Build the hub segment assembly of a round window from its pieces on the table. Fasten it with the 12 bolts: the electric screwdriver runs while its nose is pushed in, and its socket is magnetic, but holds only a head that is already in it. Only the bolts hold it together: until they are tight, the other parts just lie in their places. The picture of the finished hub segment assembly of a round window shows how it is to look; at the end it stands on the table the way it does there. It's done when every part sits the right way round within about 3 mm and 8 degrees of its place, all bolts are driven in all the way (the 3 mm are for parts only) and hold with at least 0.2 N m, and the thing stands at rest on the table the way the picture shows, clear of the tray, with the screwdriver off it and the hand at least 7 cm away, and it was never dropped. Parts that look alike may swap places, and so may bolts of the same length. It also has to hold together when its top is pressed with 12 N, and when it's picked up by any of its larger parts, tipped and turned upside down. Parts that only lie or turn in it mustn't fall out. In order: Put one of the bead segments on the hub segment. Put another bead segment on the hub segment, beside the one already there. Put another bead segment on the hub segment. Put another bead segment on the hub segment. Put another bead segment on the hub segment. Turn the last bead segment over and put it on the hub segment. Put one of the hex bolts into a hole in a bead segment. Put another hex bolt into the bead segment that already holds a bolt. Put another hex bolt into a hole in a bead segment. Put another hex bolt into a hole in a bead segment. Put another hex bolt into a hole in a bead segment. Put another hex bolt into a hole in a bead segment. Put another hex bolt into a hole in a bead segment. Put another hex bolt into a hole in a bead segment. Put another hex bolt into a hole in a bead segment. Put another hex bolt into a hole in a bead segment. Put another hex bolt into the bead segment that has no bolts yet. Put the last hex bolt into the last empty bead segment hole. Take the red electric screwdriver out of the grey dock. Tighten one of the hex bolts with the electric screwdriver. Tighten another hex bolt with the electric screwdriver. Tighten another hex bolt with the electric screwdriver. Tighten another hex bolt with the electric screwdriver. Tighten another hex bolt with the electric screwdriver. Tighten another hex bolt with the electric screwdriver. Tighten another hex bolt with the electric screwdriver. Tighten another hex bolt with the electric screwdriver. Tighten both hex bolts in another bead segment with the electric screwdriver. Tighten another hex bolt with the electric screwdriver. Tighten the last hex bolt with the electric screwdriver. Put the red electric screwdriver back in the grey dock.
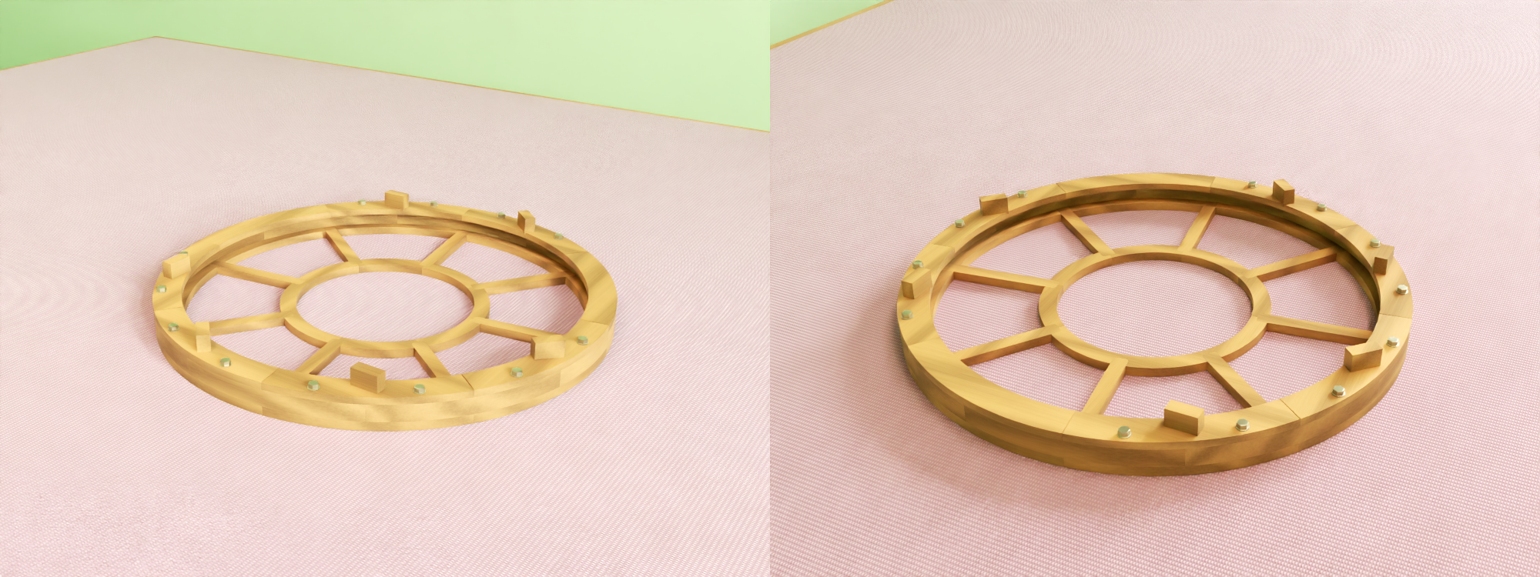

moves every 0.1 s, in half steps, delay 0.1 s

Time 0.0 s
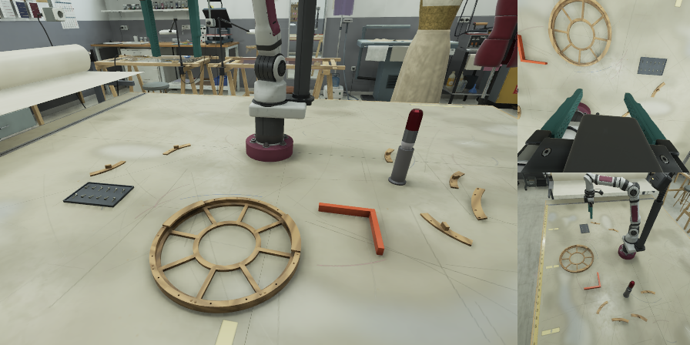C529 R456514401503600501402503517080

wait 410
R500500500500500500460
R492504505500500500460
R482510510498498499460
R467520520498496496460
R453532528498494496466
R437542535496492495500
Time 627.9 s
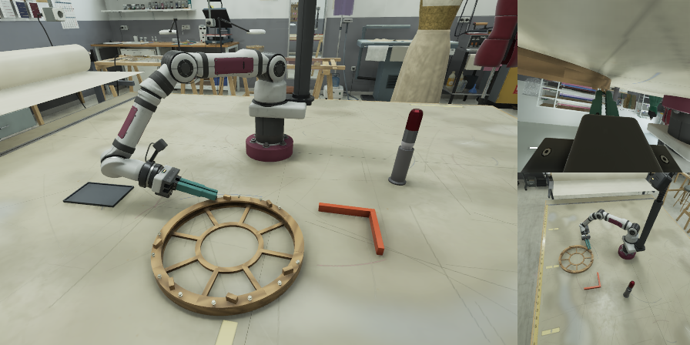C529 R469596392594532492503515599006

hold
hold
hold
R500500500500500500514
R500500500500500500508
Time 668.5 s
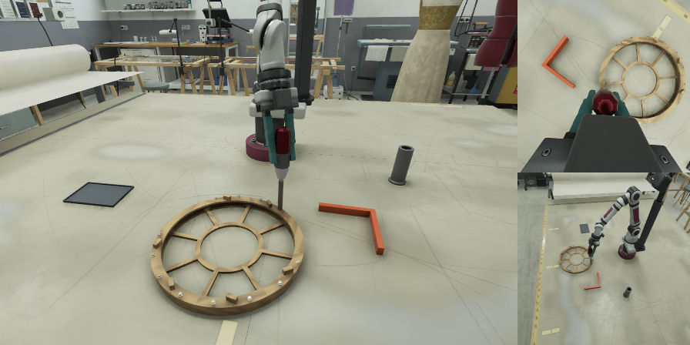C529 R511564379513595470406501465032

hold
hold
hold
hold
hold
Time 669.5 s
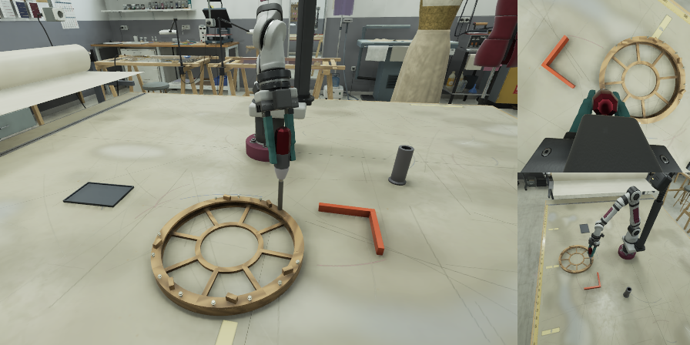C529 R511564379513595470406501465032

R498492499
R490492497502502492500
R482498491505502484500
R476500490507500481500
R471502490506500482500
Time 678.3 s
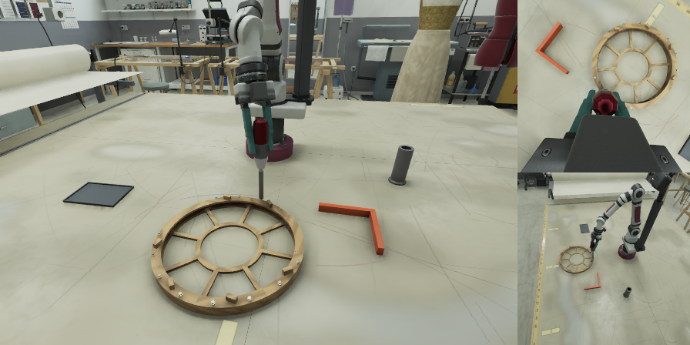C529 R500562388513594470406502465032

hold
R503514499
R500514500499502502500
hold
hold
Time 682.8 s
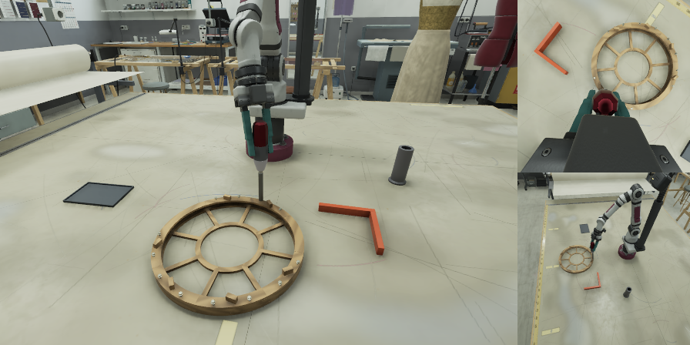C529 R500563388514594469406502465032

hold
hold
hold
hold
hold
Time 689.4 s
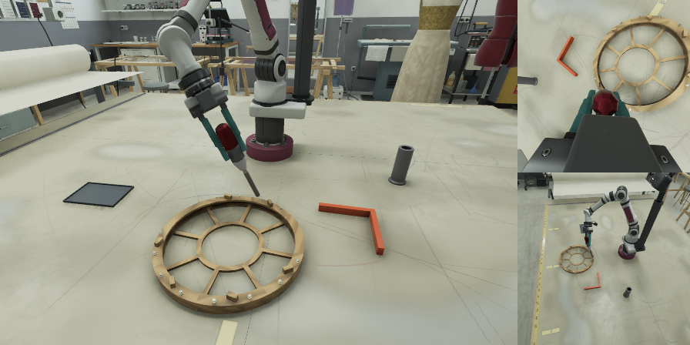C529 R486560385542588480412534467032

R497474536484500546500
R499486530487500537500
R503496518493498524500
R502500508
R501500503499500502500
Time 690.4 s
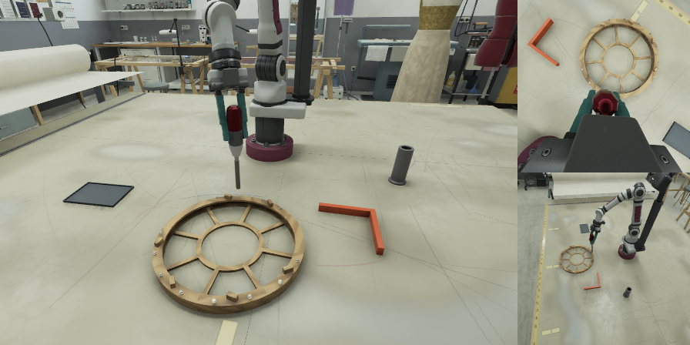C529 R486556392513594470406502465032

hold
hold
hold
hold
hold
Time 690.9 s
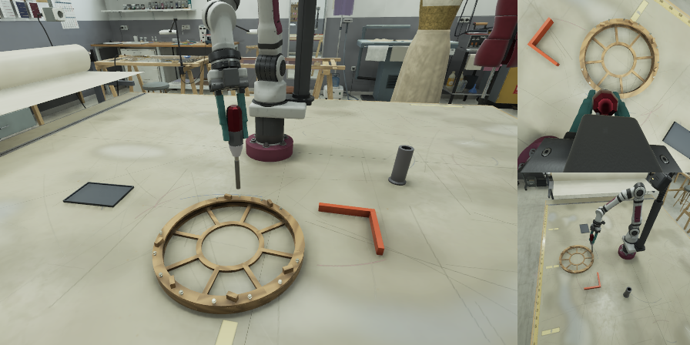C529 R486556392513594470406502465032

hold
hold
hold
hold
hold
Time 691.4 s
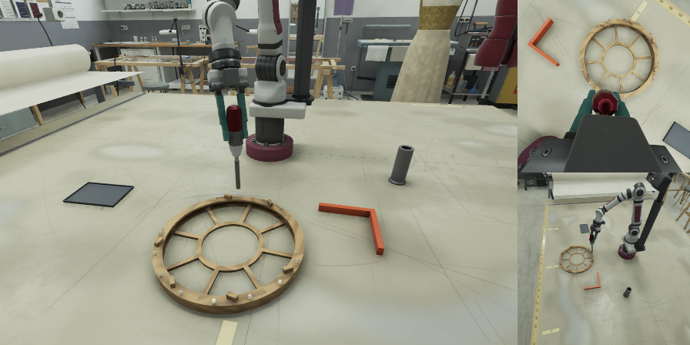C529 R486556391513594470406502465032

hold
hold
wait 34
R502502501
R503508502
R503512502498500499500
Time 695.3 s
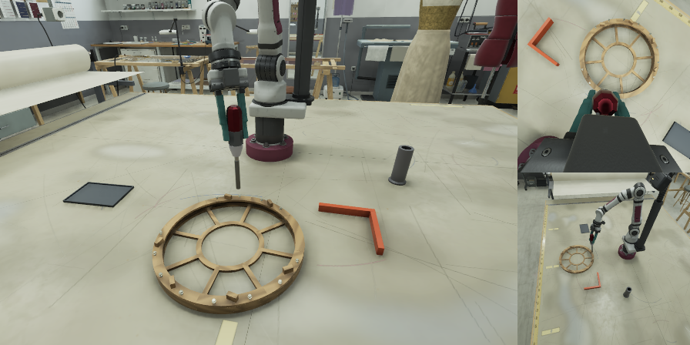C529 R486556392513594470406502465032

R502512501
R500512500
R499512502
R501512503
R502510501
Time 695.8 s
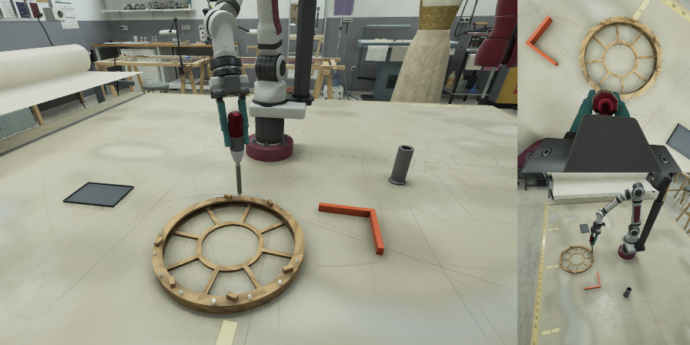C529 R486560392514594469406502465032

R502506501
R501504503
R502508504
R502512504500500500500
R502510501
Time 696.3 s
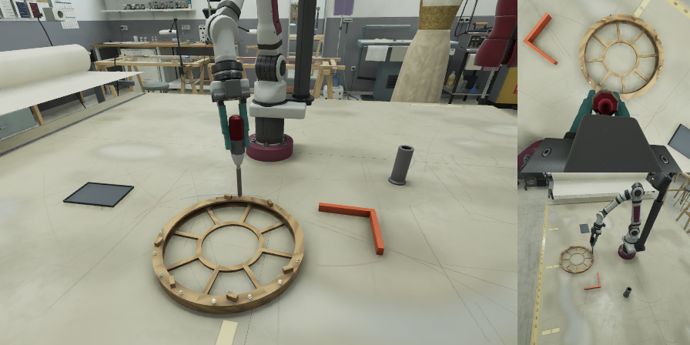C529 R487562392513594469406502465032

R500510500
hold
hold
hold
hold
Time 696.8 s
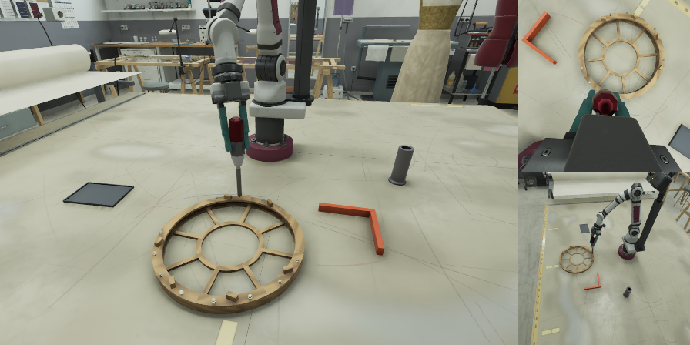C529 R486563392513594469406501465032

hold
R503506499
hold
R503508499
hold
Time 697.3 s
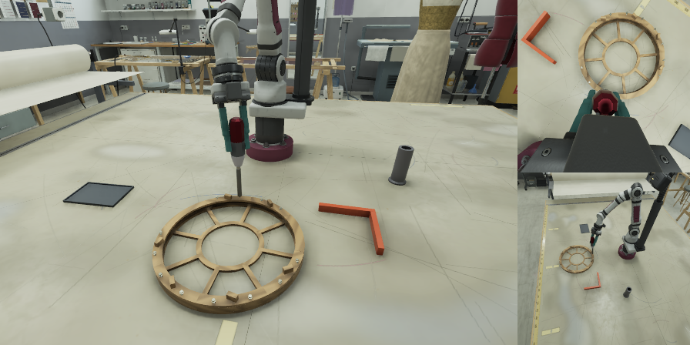C529 R487563392513594469406501465032

hold
hold
R500508500
hold
hold
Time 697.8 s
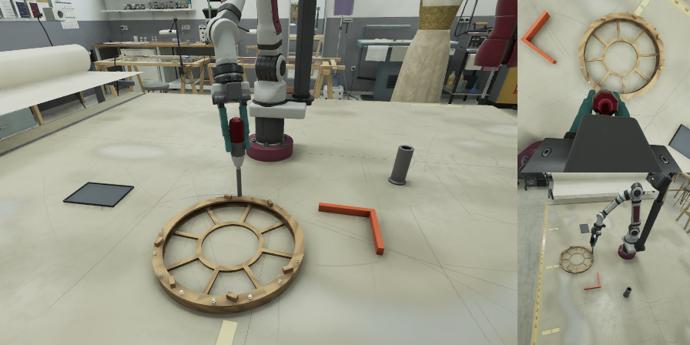C529 R486563392513594469406501465032

R503508499
hold
R503508499
R501508498
hold
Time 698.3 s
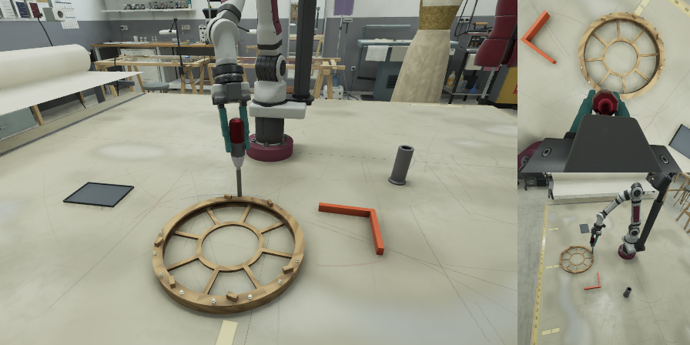C529 R487563392513594469406501465032

hold
R502508501
hold
hold
R500508500
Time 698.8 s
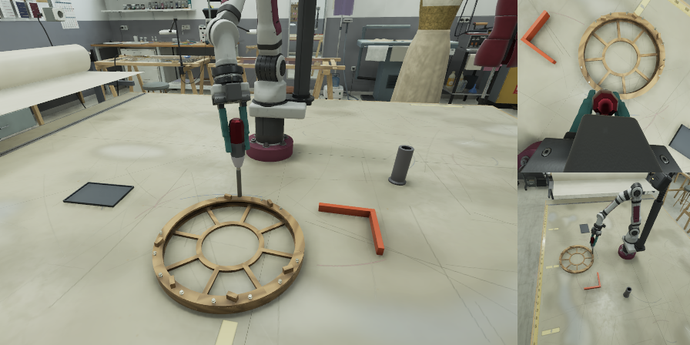C529 R487564393513594469406501465032

hold
hold
hold
R502508501
hold
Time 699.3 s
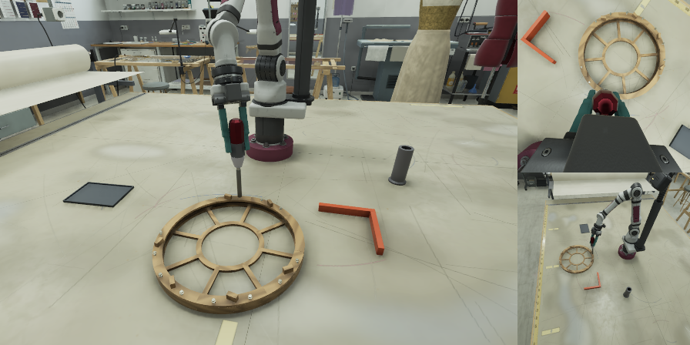C529 R486564393513594469406501465032

hold
hold
hold
hold
hold
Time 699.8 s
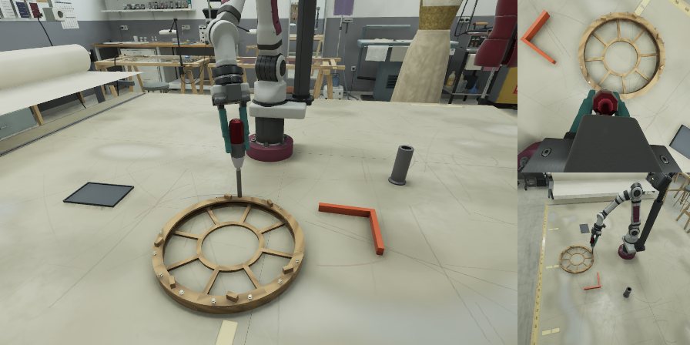C529 R487564393513594468406501465032

R500508500
hold
hold
hold
hold
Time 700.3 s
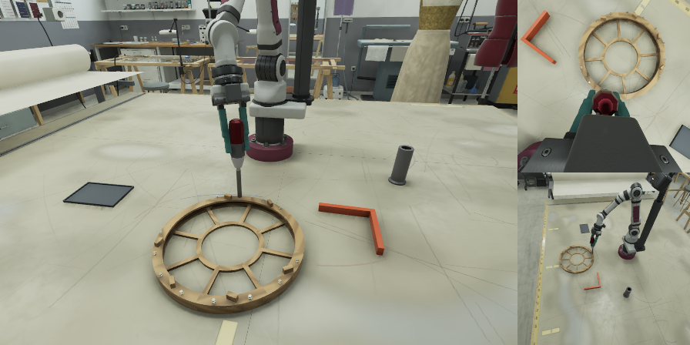C529 R486564393513594469406501465032

hold
hold
hold
hold
R500500500
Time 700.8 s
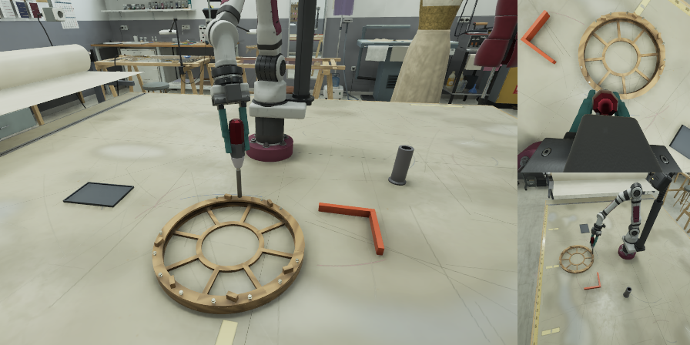C529 R486564393513594469406501465032

R500492500
R493492496502500492500
R482498494505500484500
R473498491508500479500
R470500491507500481500
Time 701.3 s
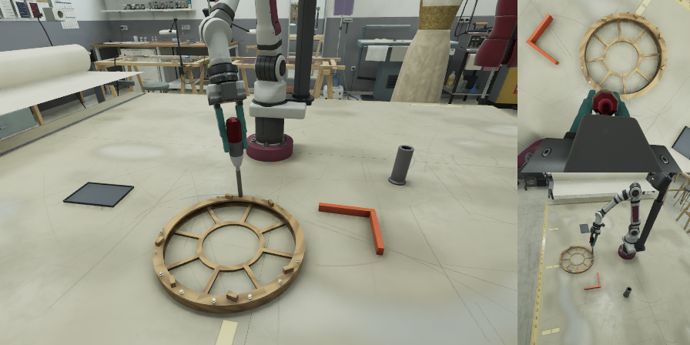C529 R485563392519594471407508465032

R471500490505500480500
R472500488503502479500
R472504488506502478500
R473506491505502480500
R475508492505502480500
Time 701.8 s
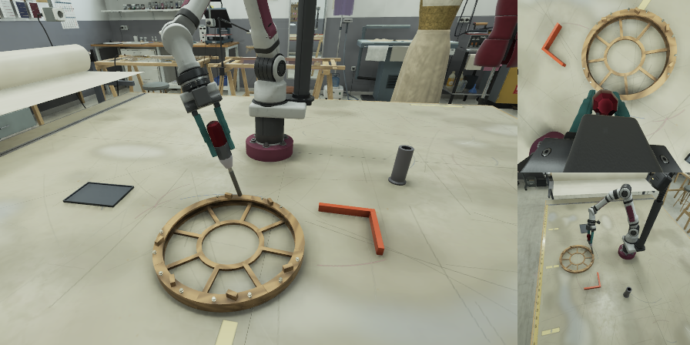C529 R477563390538590478411530466032

R476508490505502480500
R484500492504502486500
R492490498
R498484499499500502500
R500480500499500506500
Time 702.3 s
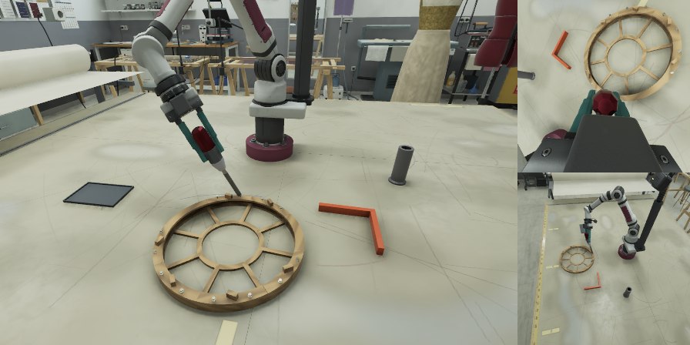C529 R472564388550585481415543468032

R498472503493500519500
R495464509488500532500
R495464513486500543500
R496472514485498545500
R498484511488498535500
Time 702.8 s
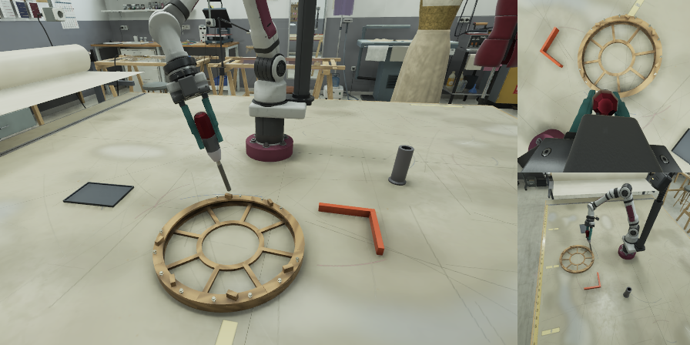C529 R472557390527593473407517466032

R499494506494500522500
R500500504498500511500
hold
R500498500
hold
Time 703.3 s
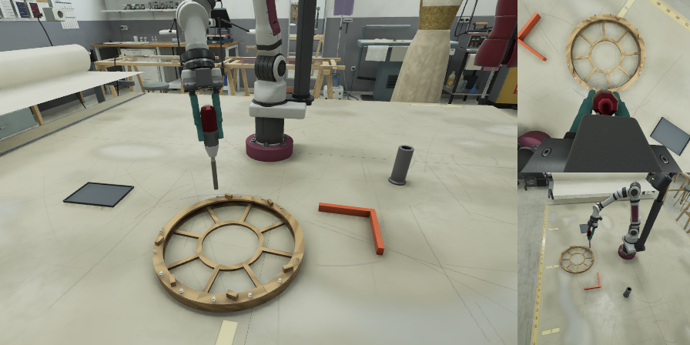C529 R472556391513594469406502465032

hold
hold
hold
hold
hold
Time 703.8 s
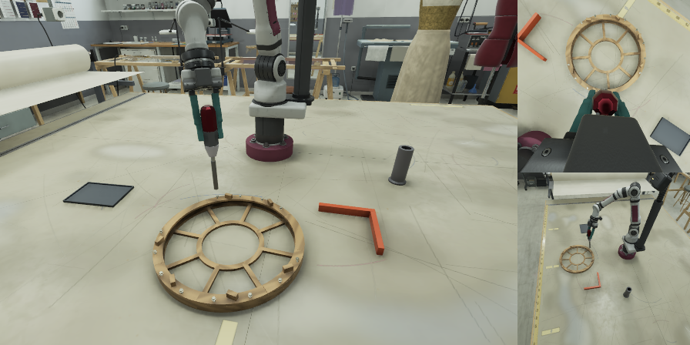C529 R472556391513594469406502465032

hold
hold
R500498500499500502500
hold
hold
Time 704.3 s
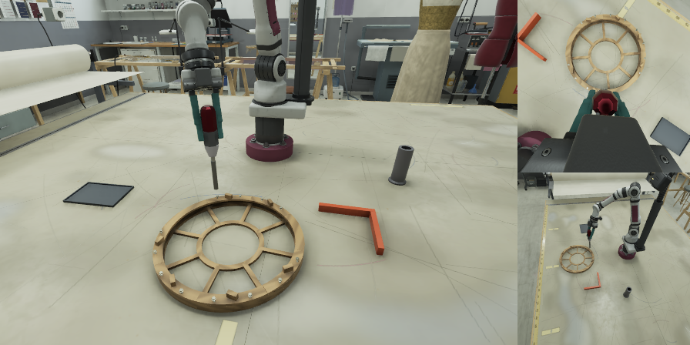C529 R472556391513594469406501465032

hold
hold
hold
hold
hold
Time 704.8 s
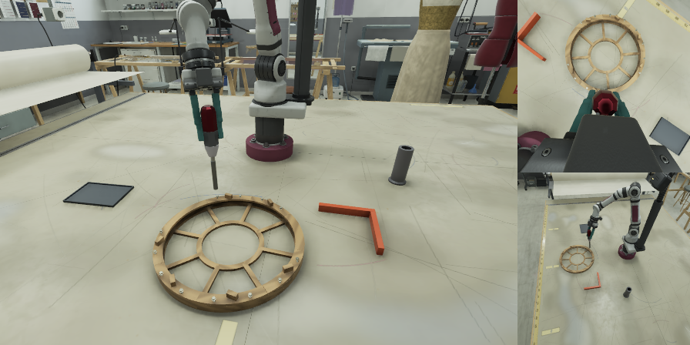C529 R472556391513594469406501465032

hold
hold
hold
hold
hold
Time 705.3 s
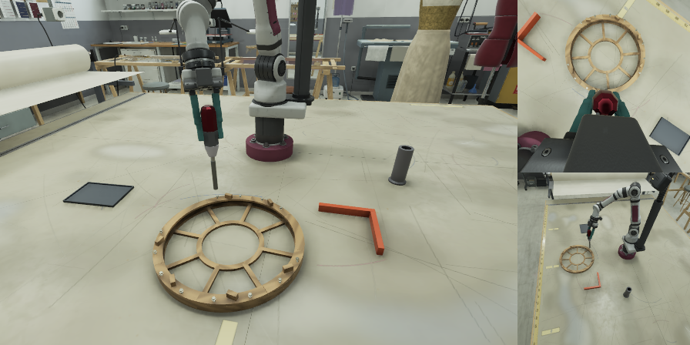C529 R472556391513594469406501465032

hold
hold
hold
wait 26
R501506503498500499500
R502516508
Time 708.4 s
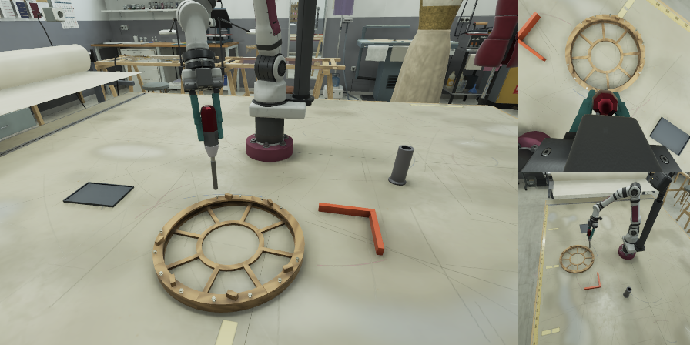C529 R472556391513594469406501465032

R502522508
R500520504
R499514502
R499510502
R500506500
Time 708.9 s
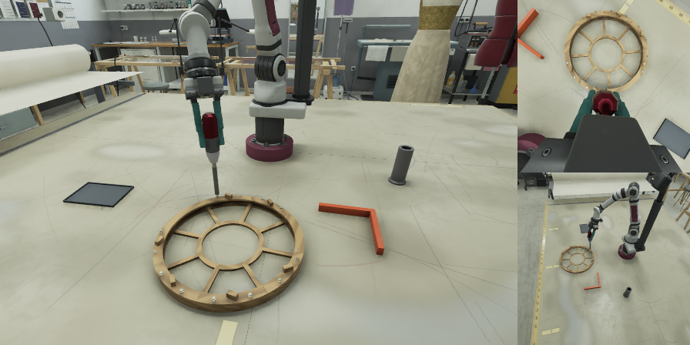C529 R472561392513594468406501465032

R501506498
R501508498
R500514500
R500514500
R502512501
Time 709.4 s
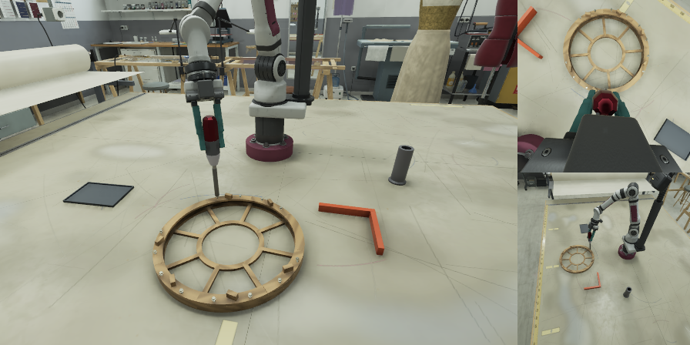C529 R472562392513594468406501465032

hold
R500508500
hold
hold
R501508498
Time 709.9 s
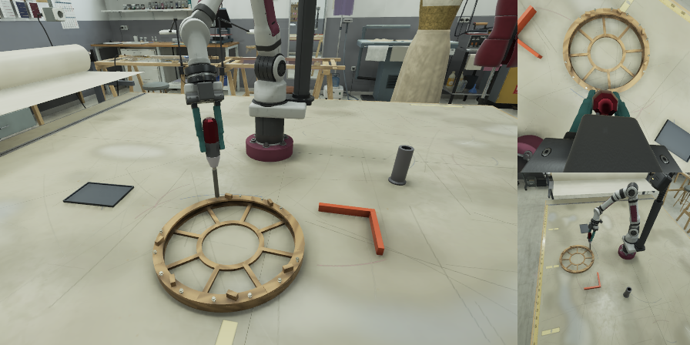C529 R472563392513594468406502465032

hold
hold
R502508501
hold
hold
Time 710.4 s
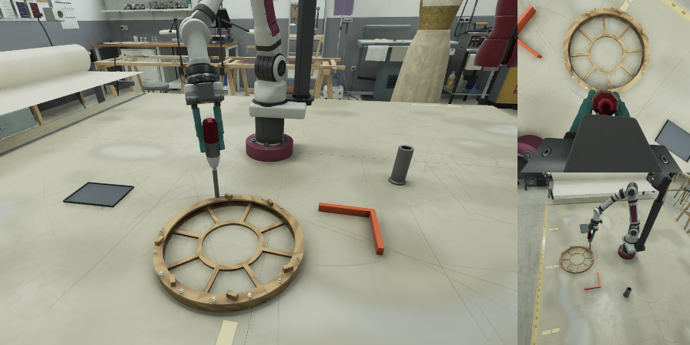C529 R472563392513594468406501465032

hold
hold
R503508499
hold
R502508501
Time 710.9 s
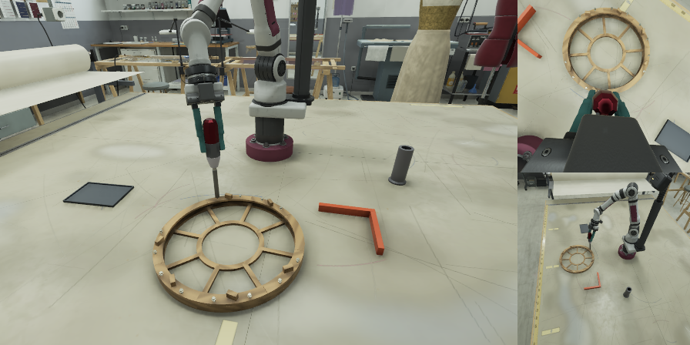C529 R472563392513594468406501465032

hold
R500508500
hold
R500508500
hold
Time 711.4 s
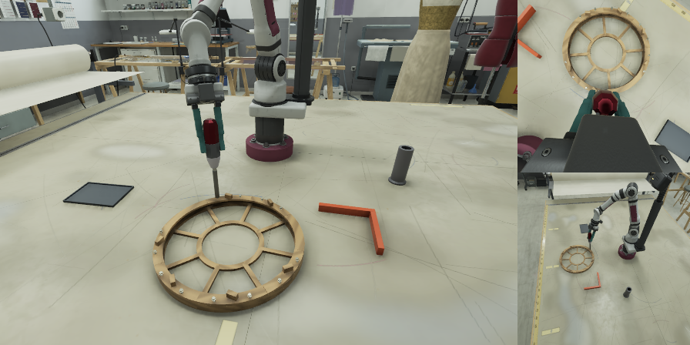C529 R472563392513594468406501465032

hold
hold
R503510499
hold
R501510498
